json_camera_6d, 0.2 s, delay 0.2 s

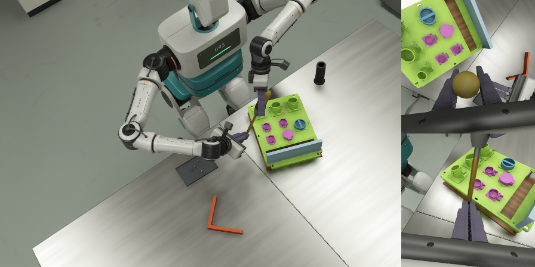R 171 9 1805, 52 -18 83, 73 60 -33, 2. L 228 -90 1726, 10 79 61, -16 62 -77, 35. Base. Camera 1663, -14 -52 -85
{"right": {"position": [0.171, 0.009, 1.805], "rotation": [0.435, -0.782, -0.446, 0.733, 0.596, -0.329], "gripper": 0.002}, "left": {"position": [0.228, -0.090, 1.726], "rotation": [0.982, 0.025, -0.188, -0.163, 0.617, -0.770], "gripper": 0.035}, "base": [0.000, 0.000, 0.000]}

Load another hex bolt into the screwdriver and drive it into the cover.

{"right": {"position": [0.171, 0.009, 1.805], "rotation": [0.433, -0.781, -0.450, 0.734, 0.595, -0.328], "gripper": 0.014}, "left": {"position": [0.228, -0.090, 1.726], "rotation": [0.982, 0.026, -0.186, -0.163, 0.616, -0.770], "gripper": 0.024}, "base": [0.000, 0.000, 0.000]}
